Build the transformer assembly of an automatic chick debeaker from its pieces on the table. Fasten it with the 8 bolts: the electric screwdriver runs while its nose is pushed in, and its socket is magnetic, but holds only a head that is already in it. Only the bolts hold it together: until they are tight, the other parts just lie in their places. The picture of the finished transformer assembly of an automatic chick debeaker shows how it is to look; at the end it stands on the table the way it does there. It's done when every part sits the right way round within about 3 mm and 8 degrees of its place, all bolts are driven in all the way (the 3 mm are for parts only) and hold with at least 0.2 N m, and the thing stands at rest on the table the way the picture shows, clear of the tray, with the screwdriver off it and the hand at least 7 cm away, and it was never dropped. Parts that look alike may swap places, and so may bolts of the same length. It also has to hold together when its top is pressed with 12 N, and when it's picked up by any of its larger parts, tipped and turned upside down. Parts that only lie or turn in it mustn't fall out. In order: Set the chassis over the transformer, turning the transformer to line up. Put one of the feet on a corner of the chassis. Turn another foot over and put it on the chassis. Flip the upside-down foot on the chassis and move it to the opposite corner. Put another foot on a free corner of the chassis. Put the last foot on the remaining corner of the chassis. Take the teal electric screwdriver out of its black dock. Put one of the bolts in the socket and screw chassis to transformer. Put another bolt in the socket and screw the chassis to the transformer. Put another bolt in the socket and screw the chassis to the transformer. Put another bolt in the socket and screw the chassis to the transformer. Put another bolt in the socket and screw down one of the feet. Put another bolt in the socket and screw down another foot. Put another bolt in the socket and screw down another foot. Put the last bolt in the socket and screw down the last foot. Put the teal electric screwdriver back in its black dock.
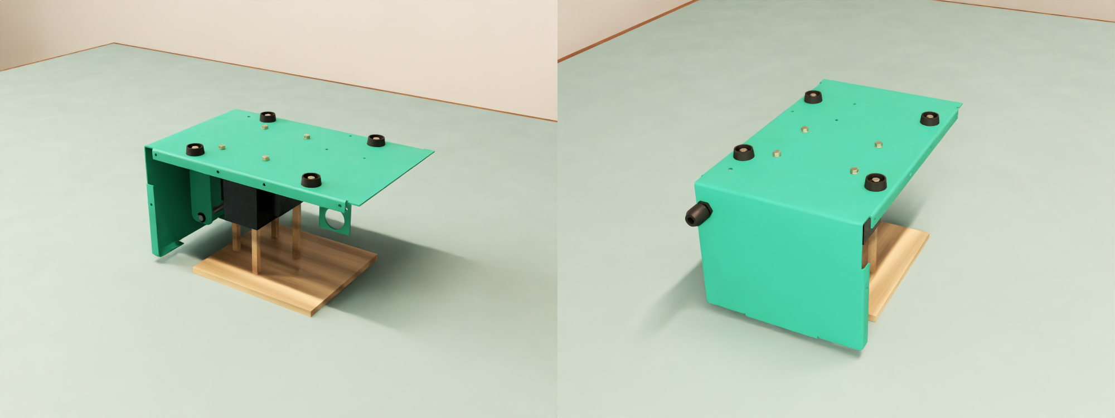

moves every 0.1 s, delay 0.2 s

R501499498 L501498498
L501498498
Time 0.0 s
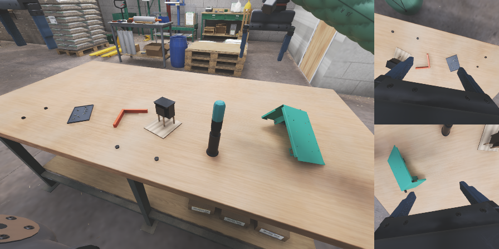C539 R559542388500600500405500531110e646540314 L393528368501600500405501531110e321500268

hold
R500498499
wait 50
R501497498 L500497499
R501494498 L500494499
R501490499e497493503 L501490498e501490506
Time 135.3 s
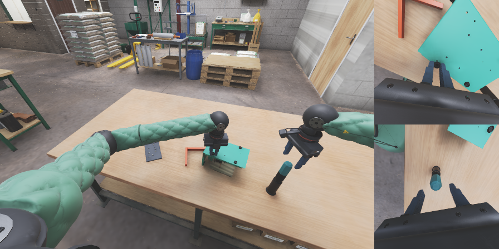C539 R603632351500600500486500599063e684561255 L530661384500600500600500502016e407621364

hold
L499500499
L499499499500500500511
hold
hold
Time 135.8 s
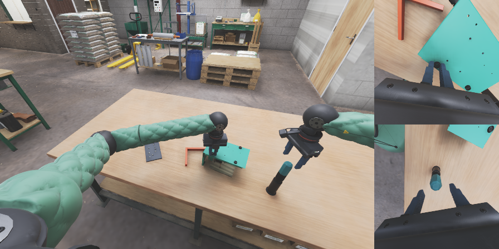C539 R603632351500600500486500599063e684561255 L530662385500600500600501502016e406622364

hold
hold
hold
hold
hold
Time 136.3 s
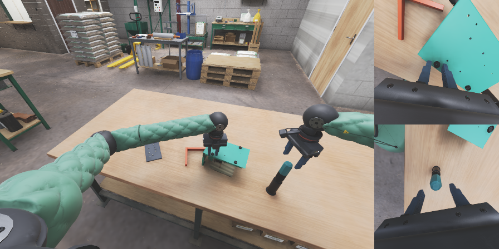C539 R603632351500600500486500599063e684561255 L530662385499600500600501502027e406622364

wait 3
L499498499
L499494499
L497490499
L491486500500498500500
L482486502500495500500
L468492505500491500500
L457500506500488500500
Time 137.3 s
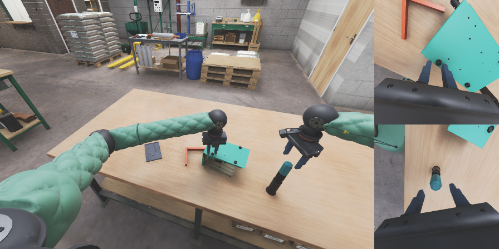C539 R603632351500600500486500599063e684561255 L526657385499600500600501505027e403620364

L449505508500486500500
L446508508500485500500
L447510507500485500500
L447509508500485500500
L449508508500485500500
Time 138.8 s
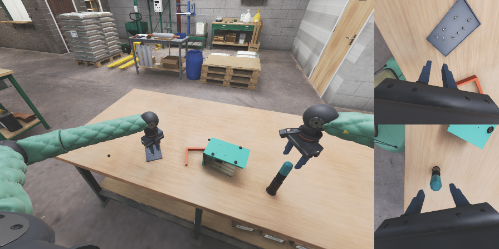C539 R604632352500600500486500599063e685561256 L446671398500600499564500577027e341603328

L449508507501485500500
L448508507501485500500
L449508506500485500500
L447508507500485500500
L447507507500485500500
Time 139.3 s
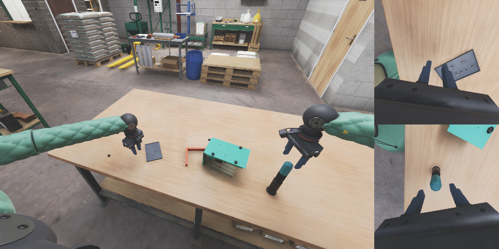C539 R604632352500600500486500599063e685561256 L418676402500600500540500592027e329592317

L448506507500485501500
L448506507500484501500
L450507507500485500500
L450508507500485500500
L458509505501488500500
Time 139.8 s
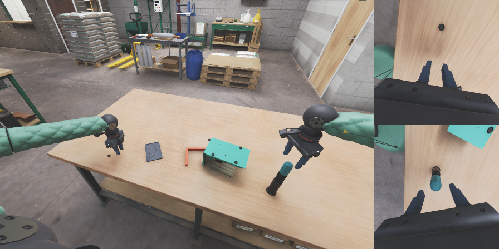C539 R604632352500600500486500599063e685561256 L391681406500600499513501599027e322581309

L469509503501491501500
L483509502500495501500
L494507500500498500500
L499503499
hold
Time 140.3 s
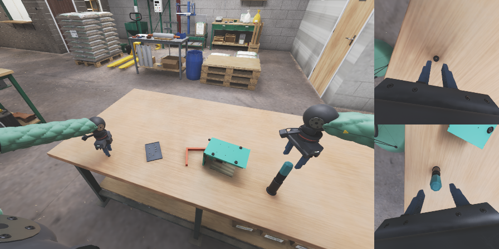C539 R604632352500600500486500599063e686561256 L377687408500600499498501600027e321579307

hold
hold
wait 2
L500500499
L499502498
L499506497
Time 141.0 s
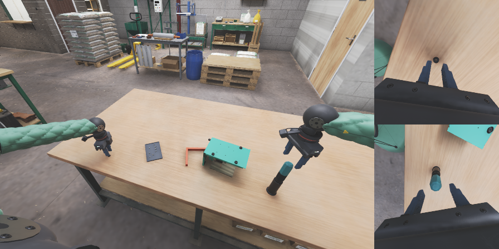C539 R604632352500600500486500599063e686561256 L376687408500600499498501600027e321579307

L500509497
L500509497e505508506
L500506498
L500503499
L500503498
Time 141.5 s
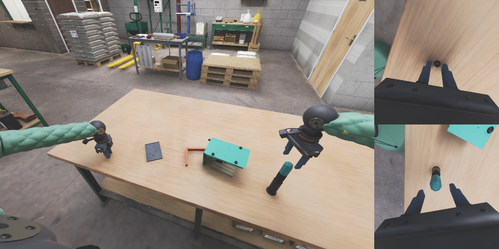C539 R604632352500600500486500599063e686561256 L376692408500600499498501600027e322581307

hold
L500499499500500500497
hold
hold
hold
L500499499500500501497
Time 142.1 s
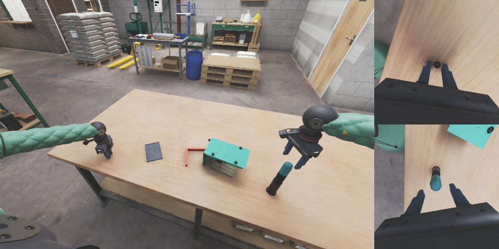C539 R604633352500600500486500599063e685561256 L376693408500600499498501600023e322582308

hold
L500499499500500500497
hold
L500499498500500500497
hold
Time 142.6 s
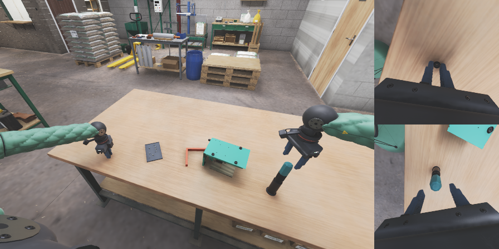C539 R604633352500600500486500599063e685561256 L376693408500600499498501600017e322582308

hold
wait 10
L500497498
L500494498
L503488499500501500500
L509480499500503500500
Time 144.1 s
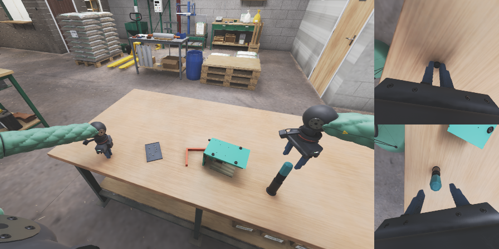C539 R604632352500600500486500599063e685561256 L376693407500600499498501600016e321581307

L519475499500507500500
L532473499500512500500
L543475500500516500500
L548477499500518500500
L551478498500519500500
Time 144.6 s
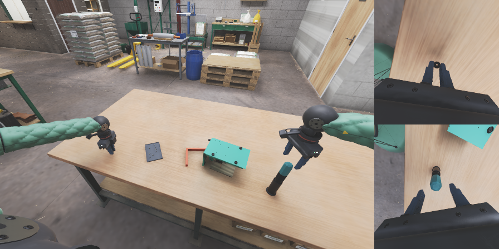C539 R604632352500600500486500599063e685561256 L388682408500600499515501599016e322581309

L551480497500519500500
L550482497500518500500
L551483498500519500500
L550485500500519500500
L552487500500519500500e525524528
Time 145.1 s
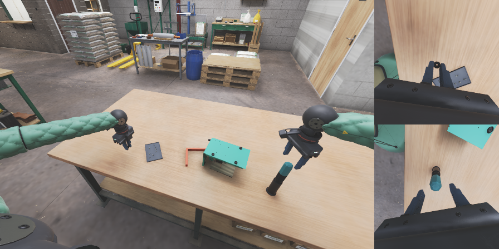C539 R604632352500600500486500599063e685561256 L415672407499600499548501588016e329591318

L553488499500519500500
L553488499500519500500
L553488498500519499500
L554487498500519499500
L553486498501518500500
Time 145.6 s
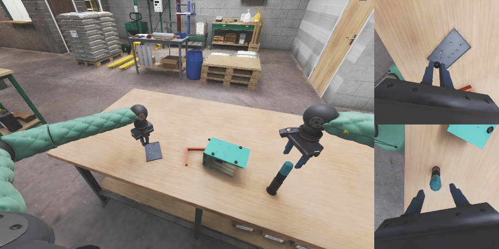C539 R604632352500600500486500599063e685561255 L442665407500600499576501565016e342600331

L552488499501518500500
L553489499500519500500
L553489499500519500500
L554488499500519500500
L552488499500519500500
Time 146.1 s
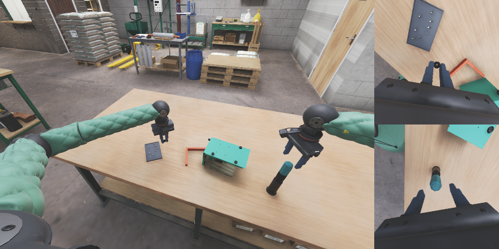C539 R604632352500600500486500599063e685561255 L471660407499600500593501536016e360609345

L553488499500519500500
L554490498500519500500
L554491498501519499500
L553495498501519499500
L553498498500519500500
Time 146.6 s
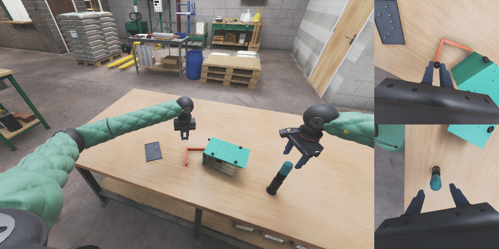C539 R604632351500600500486500599063e684561255 L499655407499600500600501501016e383613358

L552499499500518500500
L553500499500519500500
L552500499501519499500
L547502499501517499500
L537504499500514499500
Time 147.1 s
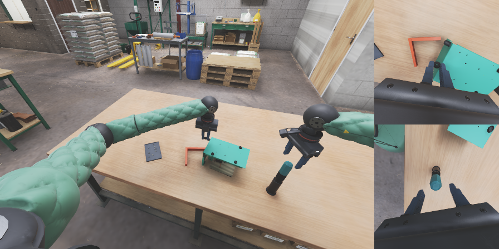C539 R603632351500600500486500599063e684561255 L528655407499600500594501466016e408614368

L526506499500510500500
L515505499500505500500
L506504499
L501502499500501499500
hold
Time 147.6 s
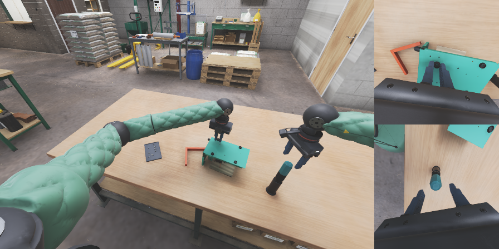C539 R603632351500600500486500599063e684561255 L540658407499600500588501452016e420614370

hold
hold
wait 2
L499499500
L500500502
L501502504
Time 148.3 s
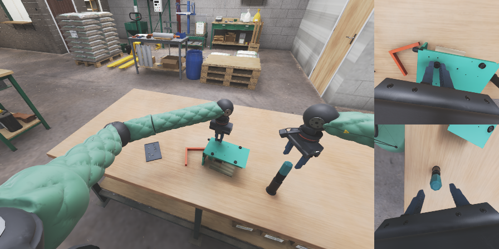C539 R603632351500600500486500599063e684561255 L541659407500600500587500451016e420615370

L502503505
L502504504
L501504502501500500500
L500503501
L499501500
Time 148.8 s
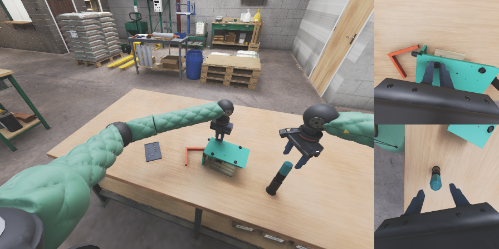C539 R603632351500600500486500599063e684561255 L542661409500600500587500451016e421615370

L498500499
hold
L499499499500500500511
hold
hold
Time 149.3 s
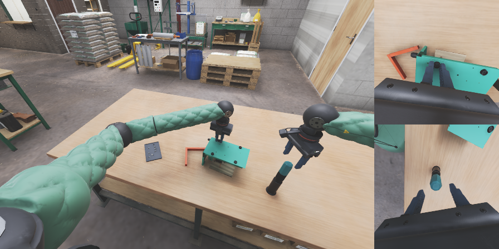C539 R603632351500600500486500599063e684561255 L542662410500600501587501451020e422615370

hold
hold
hold
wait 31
R498501499 L499495499
R498505499500501500500 L499491500500500500484
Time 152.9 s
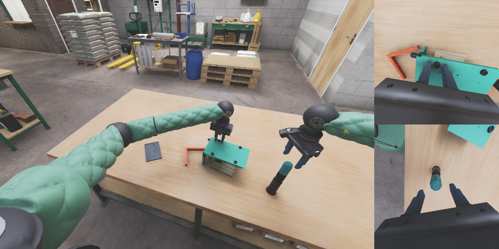C539 R603632351500600500486500599063e684561255 L542662410499600501587501451027e422615370

R498512499500503500500 L495486500500499500500
R498519499500504500500 L488484499500498500500
R498524499500504499500 L475488499500496500500
R499528499 L462495498500494500500
R499529499500501500500 L452502498500493500500
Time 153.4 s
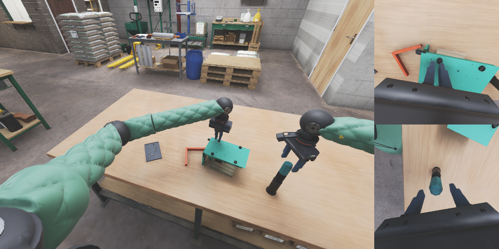C539 R603640351500600500491500600063e683564256 L537657410499600501589501454011e417613370

R499528499e497512507 L450506499500493500500
R499525498 L447508499499492500500e458499487
R499519500 L447507498499492500500
R499512500 L445505500500492500500
R499508499 L445508499500492500500
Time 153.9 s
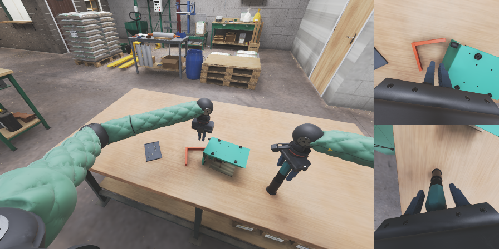C539 R603654351500600500492500600063e683569257 L511660409499600500594501467011e393613363

R499502499 L444507499500492500500
R499500499500500500460 L444509498500492500500
R499499500500500500460 L446509498500492500500
R499499500500500500460 L447508499499492500500
R499499499500500500463 L448506500499492500500
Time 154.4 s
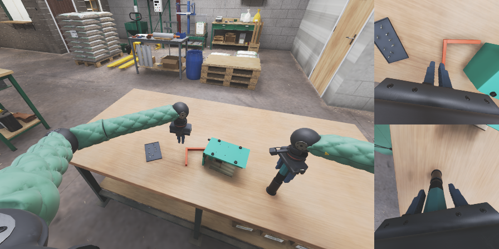C539 R603657351500600500492500600037e683571258 L482665409499600501598501481011e369610351

L448506500500492500500
L448506499500492500500
L448506498500493500500
R499499500501500500500 L452506498500493500500
L460504498500494500500
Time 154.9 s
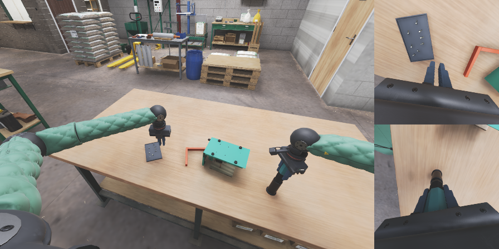C539 R604657351500600499492501600034e683571258 L454669409500600500600500496011e349603338

L473502498500496501500
L488500499
R500499500 L498499499
hold
hold
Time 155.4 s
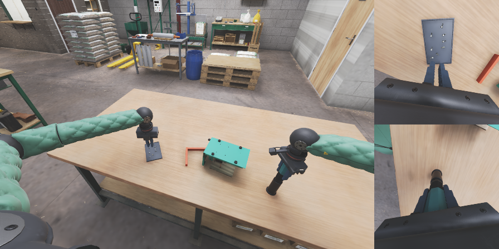C539 R604657351501600499492501600034e683571259 L443671408499600500600501502011e342599333

hold
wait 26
R500497500 L501499500500497500500
R500493500 L501500502500491500500
R500484500 L502502504500481500500
R499474500 L502504506500470500500
